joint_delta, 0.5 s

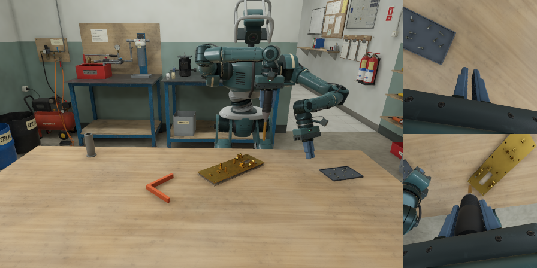R joints 110 10 -96 75 -71 93 -118, 488 1 1052, 0 0 -100, 5 -100 0, 37. L joints 71 35 -80 91 -128 85 82, 564 186 849, 36 16 -92, 43 -90 2, 9. Torso joints 358. Base. Camera 1585 -283 1347, -93 1 -37, 0 100 0

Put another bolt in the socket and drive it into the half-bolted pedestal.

R501500501500501501500490 L494461570313579569661501 B500500500
